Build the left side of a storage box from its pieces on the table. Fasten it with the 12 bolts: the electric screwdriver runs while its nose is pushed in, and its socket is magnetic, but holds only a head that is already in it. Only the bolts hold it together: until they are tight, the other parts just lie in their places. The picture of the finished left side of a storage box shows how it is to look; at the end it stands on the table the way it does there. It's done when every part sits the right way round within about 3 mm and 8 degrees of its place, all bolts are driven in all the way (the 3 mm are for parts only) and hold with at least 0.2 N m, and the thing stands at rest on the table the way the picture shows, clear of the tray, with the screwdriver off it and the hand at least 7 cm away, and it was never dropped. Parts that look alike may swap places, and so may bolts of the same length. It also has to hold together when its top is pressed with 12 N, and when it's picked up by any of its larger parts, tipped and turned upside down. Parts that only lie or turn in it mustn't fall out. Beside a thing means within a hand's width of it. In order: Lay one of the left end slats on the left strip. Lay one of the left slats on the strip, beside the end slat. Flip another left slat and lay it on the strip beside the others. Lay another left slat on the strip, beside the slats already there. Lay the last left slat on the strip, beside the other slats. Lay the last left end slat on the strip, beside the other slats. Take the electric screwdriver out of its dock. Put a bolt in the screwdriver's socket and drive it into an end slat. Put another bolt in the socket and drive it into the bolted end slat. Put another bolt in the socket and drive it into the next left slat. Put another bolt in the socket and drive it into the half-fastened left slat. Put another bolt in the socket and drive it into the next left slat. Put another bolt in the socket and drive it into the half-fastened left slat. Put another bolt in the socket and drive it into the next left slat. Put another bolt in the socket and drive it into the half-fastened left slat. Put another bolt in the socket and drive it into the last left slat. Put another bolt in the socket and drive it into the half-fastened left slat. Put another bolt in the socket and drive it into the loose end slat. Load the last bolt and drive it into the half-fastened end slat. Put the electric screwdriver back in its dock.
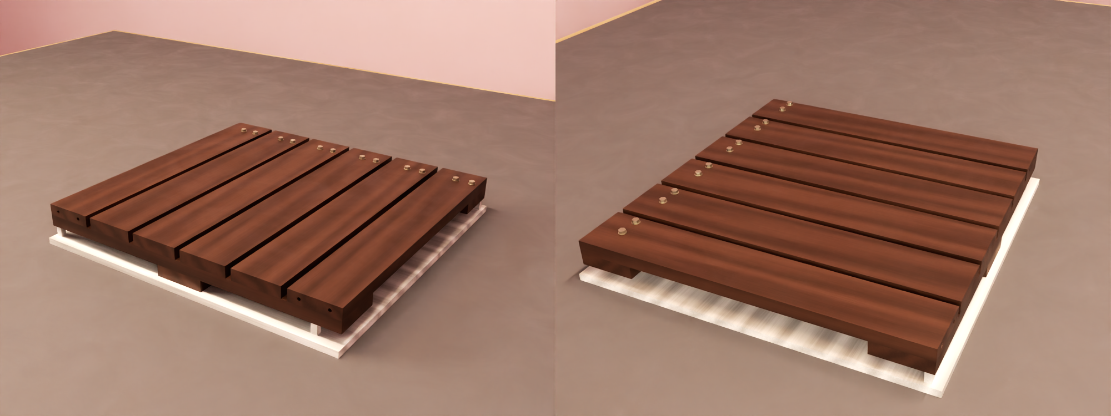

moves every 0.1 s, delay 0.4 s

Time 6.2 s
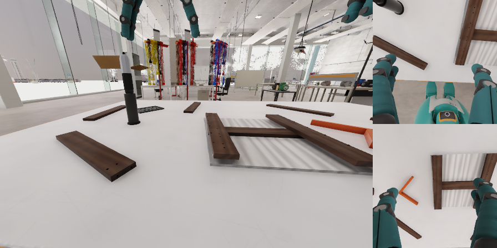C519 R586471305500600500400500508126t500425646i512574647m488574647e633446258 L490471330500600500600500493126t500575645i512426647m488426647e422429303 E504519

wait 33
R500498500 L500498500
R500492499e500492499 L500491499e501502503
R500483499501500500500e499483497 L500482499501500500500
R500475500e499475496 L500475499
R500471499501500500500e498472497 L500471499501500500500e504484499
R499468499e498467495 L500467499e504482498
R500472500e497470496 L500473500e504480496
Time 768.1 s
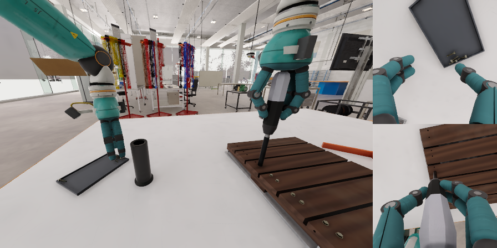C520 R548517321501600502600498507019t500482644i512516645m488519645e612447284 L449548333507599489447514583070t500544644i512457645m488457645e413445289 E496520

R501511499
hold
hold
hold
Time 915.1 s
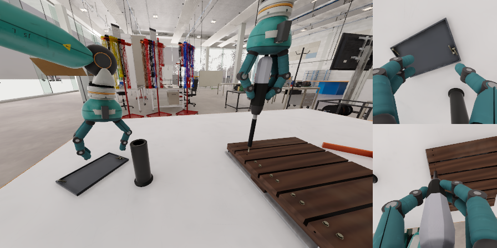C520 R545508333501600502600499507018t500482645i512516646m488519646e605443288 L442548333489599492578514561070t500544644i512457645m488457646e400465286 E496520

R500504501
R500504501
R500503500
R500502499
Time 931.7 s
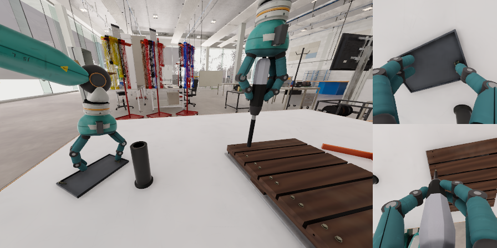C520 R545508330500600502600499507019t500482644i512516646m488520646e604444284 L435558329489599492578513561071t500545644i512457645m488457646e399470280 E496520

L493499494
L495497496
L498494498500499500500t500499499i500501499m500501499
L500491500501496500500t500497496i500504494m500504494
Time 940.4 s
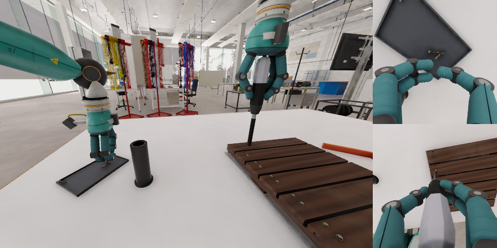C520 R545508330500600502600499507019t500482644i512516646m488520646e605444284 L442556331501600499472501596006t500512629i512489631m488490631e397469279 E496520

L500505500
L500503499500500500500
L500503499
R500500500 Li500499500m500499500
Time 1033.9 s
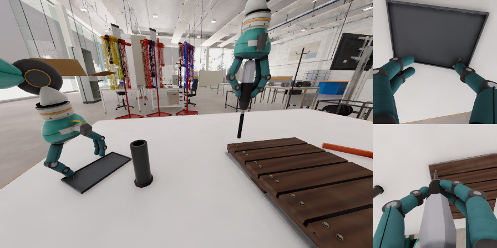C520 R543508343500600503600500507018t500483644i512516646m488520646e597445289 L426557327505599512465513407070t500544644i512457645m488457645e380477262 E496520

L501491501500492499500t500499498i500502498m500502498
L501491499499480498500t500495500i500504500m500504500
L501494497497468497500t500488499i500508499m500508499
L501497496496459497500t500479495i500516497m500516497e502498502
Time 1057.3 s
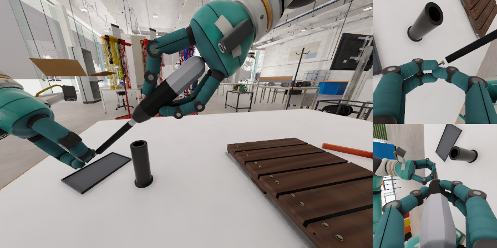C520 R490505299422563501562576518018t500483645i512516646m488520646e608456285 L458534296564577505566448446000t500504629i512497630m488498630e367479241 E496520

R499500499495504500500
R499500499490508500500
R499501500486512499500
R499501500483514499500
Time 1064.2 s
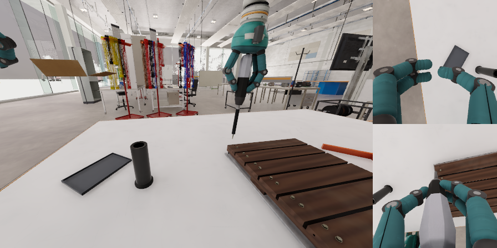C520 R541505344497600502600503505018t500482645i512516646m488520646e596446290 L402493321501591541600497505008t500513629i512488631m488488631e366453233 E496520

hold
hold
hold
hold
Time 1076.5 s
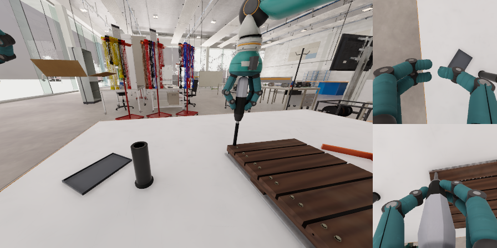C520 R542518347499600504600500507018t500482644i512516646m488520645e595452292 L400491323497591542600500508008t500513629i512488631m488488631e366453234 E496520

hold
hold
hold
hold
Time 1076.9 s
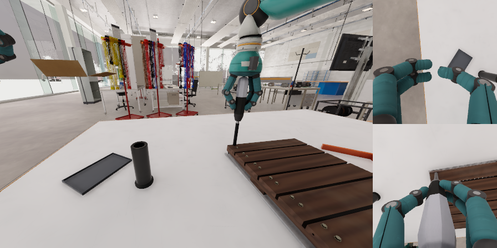C520 R542518347499600504600501508019t500482644i512516646m488520646e595452292 L400491323497591542600500508008t500513629i512488631m488488631e366453234 E496520

hold
hold
hold
hold
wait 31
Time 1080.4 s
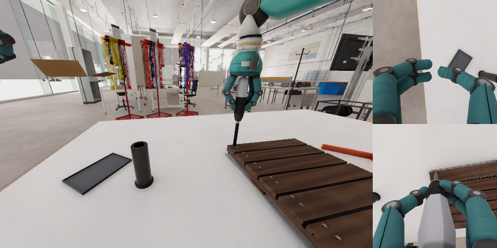C520 R543518347499600504600500507018t500482644i512516646m488520645e595452292 L400491323497591542600500508008t500513629i512488631m488488631e366453234 E496520

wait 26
R501510499
R501507499
R501503499
R501496498t500527486i500478491m500478492
R501487499t500528485i500478490
R500479499i500477490m500477491
R499467499
R499463499
R500458500
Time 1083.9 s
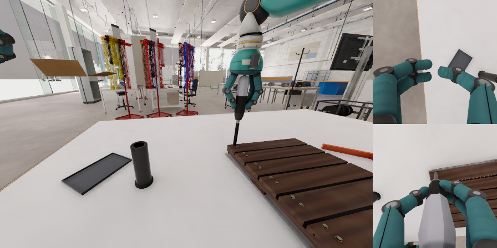C520 R543517347499600503600500507019t500482644i512516646m488520646e595452292 L400491323497591542600500508008t500513629i512488631m488488631e366453234 E496520

R500458500
R500464499e494482498
R500472499 Le500500500
R501481500
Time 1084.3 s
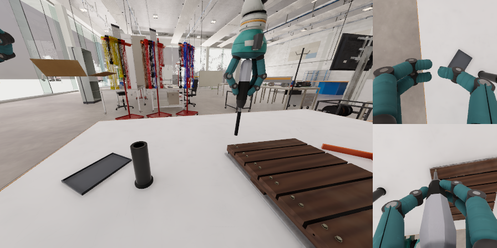C520 R543505347499600503600500507018t500482644i512516646m488520646e595447291 L400491323497591542600500508008t500513629i512488631m488488631e366453234 E496520

R500485501
hold
R500499500
hold
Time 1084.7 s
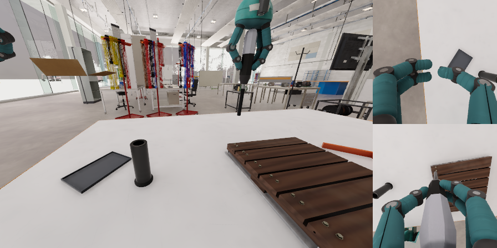C520 R543488346500600503600500507018t500482644i512516646m488520646e593438290 L400491323497591542600500508008t500513629i512488631m488488631e366452234 E496520

hold
R500500500
E497500
E478500
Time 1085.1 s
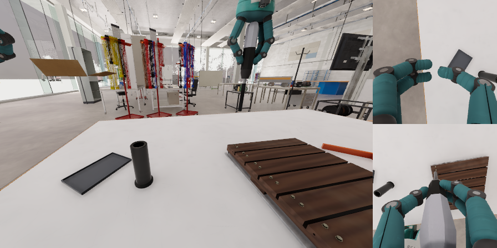C520 R543486347499600503600500507018t500482644i512516646m488520646e592437289 L400491323497591542600500508008t500513629i512488631m488488631e366453234 E496520

E450500
E422500
E411500
E421500
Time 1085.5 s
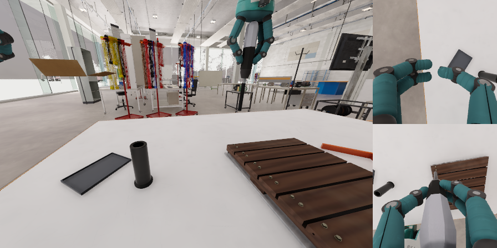C520 R543486347499600503600500507018t500482644i512516646m488520646e592437289 L400491322497591542600500508008t500513629i512488631m488488631e366453234 E495520

E450500
hold
hold
hold
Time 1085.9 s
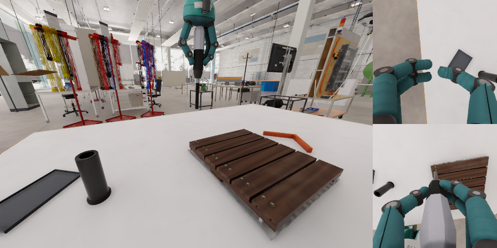C520 R506487359499600503595500532018t500482644i512516646m488520646e568439315 L373492300486591540594500533008t500513629i512488631m488488631e363454205 E477520

hold
hold
hold
hold
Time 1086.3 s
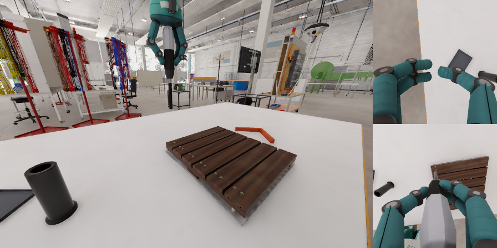C520 R485485353498600502587500550018t500482644i512516646m488520646e555437322 L367490270479591537586500550008t500513629i512488631m488488631e374452175 E470520

hold
hold
hold
hold
hold
hold
hold
hold
Rm500477490
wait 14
E503500
E522500
E552500
E587500
E613500
E626500
E623500
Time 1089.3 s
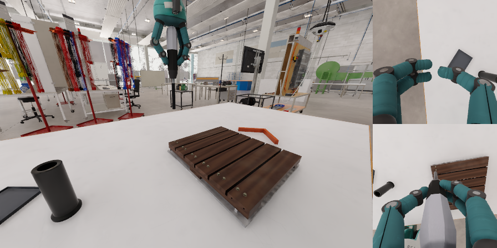C520 R488485353498600502588500548018t500482644i512516646m488520646e557437321 L368491272480591537587500548008t500513629i512488631m488488631e373452177 E473520

Rt500528486 E604500
E571500
hold
hold
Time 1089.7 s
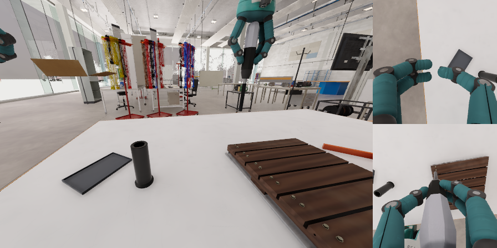C520 R543486346499600503600500507018t500482644i512516646m488520646e592437289 L400491323497591542600500508008t500513629i512488631m488488631e366453234 E500520

hold
hold
hold
hold
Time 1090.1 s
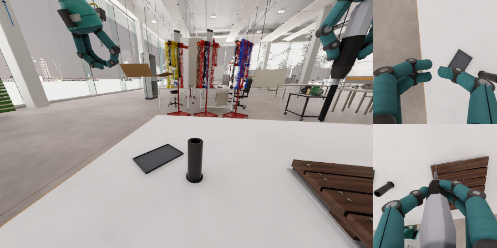C520 R583488328500600503596500472018t500482644i512516646m488520646e609439257 L440493356512591540596500473008t500513629i512488631m488488631e378455285 E517520

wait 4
R499499500
R494499499
R487500499
R477501499
R466502498
R457503495m500476490
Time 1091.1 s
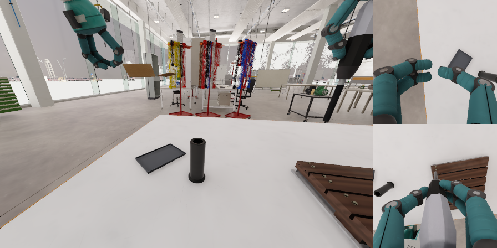C520 R584488327501600503595500470018t500482644i512516646m488520646e609439255 L443493357513591540596500471008t500513629i512488631m488488631e378455287 E518520

R452504493
R448504494
R447504495
R448503495
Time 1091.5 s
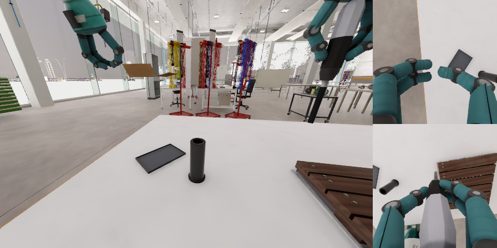C520 R572489326501600503595500470018t500482644i512516646m488520646e607439258 L442493357513591540596500471008t500513629i512488631m488488631e378455287 E518520

R449503494
R448503494
R450504495
R455503497e472496513
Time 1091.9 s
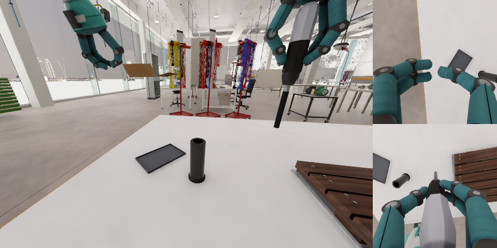C520 R550491323501600503595500470018t500482644i512516646m488520646e599438264 L442493357513591540596500471008t500513629i512488631m488488631e379455287 E518520

R462503498501500501500 Le500500500
R474502498e482499507
R483495499
hold
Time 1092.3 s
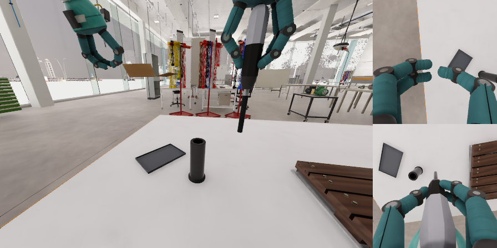C520 R528493321501600503595500470018t500482644i512516646m488520646e587438271 L442493357513591540596500471008t500513629i512488631m488488631e379455287 E518520

R498500500
hold
hold
hold
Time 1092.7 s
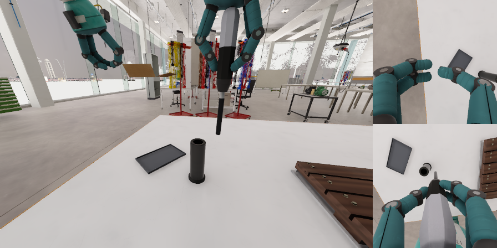C520 R518494320500600504595501470018t500482644i512516646m488520646e579437274 L443493357512591540596500471008t500513629i512488631m488488631e379455287 E518520

hold
hold
hold
hold
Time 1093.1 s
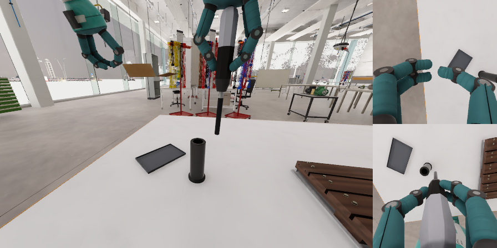C520 R518494320500600504595501470018t500482644i512516646m488520646e578437274 L443493357513591540596500471008t500513629i512488631m488488631e379455287 E518520

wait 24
R498499501
R495500503
R491501504499500499500
R487501505
R484502505
R482504505t500527486
R485506505500500499500
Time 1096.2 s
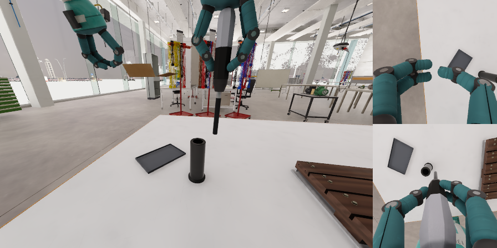C520 R516494321500600504595501470018t500482644i512516646m488520646e577437275 L443493357513591540596500471008t500513629i512488631m488488631e378454287 E518520

R489507504
R494510502
R497514501
R500518500
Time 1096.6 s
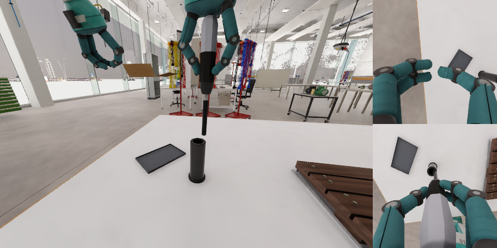C520 R509496323501600503595500470018t500482644i512516646m488520646e570438277 L443493357513591540596500471008t500513629i512488631m488488631e379454287 E518520

R500521500
R500524499
R499527499
R500526499499500500500
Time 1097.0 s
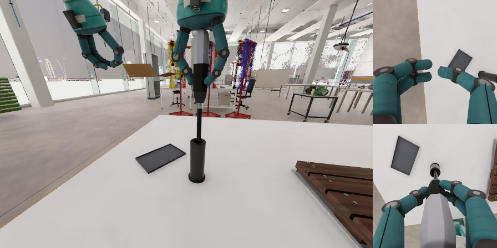C520 R507501324502600503595499470018t500482644i512516646m488520646e567441279 L443493357513591540596500471008t500513629i512488631m488488631e379455287 E518520

R500522500
R500517501
R500512501
R500507500
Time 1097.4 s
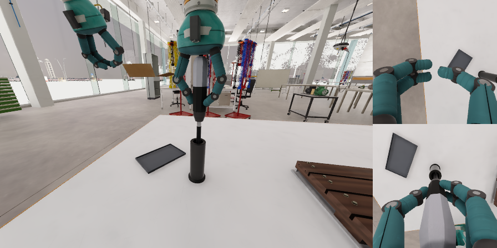C520 R507513324502600503595499470018t500482644i512516646m488520646e567446280 L443493357513591540596500471008t500513629i512488631m488488631e379454287 E518520

R501504500
hold
hold
hold
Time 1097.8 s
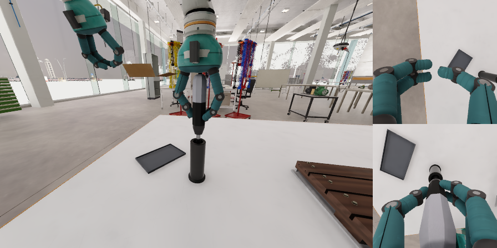C520 R507520324502600502595499470018t500482644i512516646m488520646e567451281 L442493357513591540596500471008t500513629i512488631m488488631e379454287 E518520

R499499500
hold
R500499500
Rm500476489
hold
R500500500
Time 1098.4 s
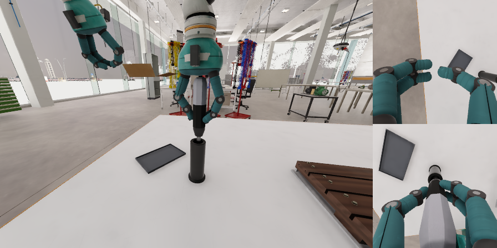C520 R507521324502600502595499470018t500482644i512516646m488520646e567451281 L443493357513591540596500471008t500513629i512488631m488488631e379454287 E518520

hold
R500502500
R500503500
R500505500
R500505500
R500505500
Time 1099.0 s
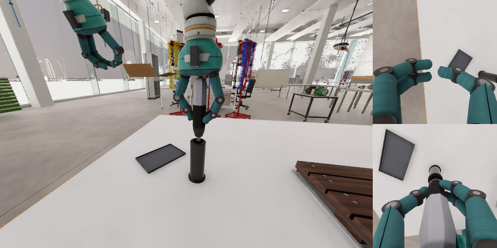C520 R507521324502600502595499470018t500482644i512516646m488520646e567451281 L443493357513591540596500471008t500513629i512488631m488488631e379454287 E518520

R500505500
R500505499
R500505499
R500504500
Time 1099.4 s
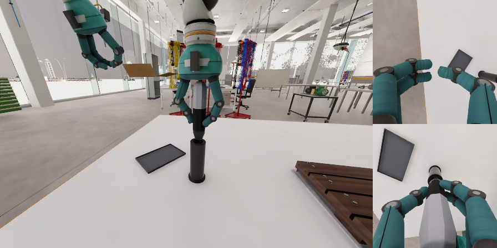C520 R507523324502600502595499470018t500482644i512516646m488520646e567453282 L443493357513591540596500471008t500513629i512488631m488488631e379455287 E518520

R500504500
R500504500
R500505500
R500506501
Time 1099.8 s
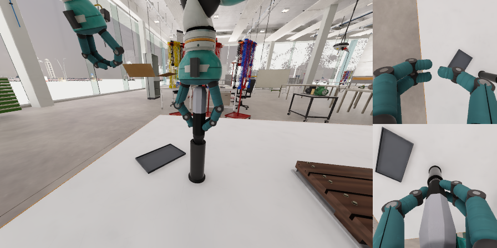C520 R507526324502600502595499470018t500482644i512516646m488520646e567454282 L443493357513591540596500471008t500513629i512488631m488488631e379454287 E518520

R501499500
hold
hold
hold
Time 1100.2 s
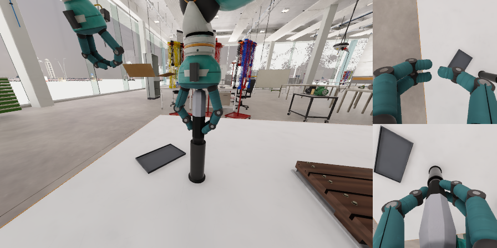C520 R507527324502600502596499470018t500482644i512515646m488520646e567455282 L443493357513591540596500471008t500513629i512488631m488488631e379454287 E518520

hold
hold
hold
hold
